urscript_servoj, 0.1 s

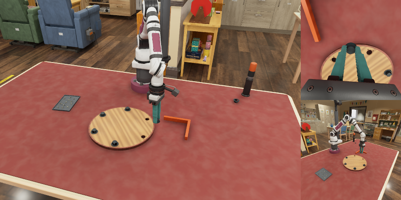R joints -24 39 99 -11 46 111, 394 174 75, 3 2 -100, 98 -17 3, 21. Camera 1225 368 724, -81 -22 -54, -27 96 1
servoj([-0.4126, 0.6731, 1.7340, -0.1981, 0.8059, 1.9389])
rq_move(189)

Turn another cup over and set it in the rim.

servoj([-0.3265, 0.7572, 1.5973, -0.2219, 0.8488, 1.8751])
rq_move(208)
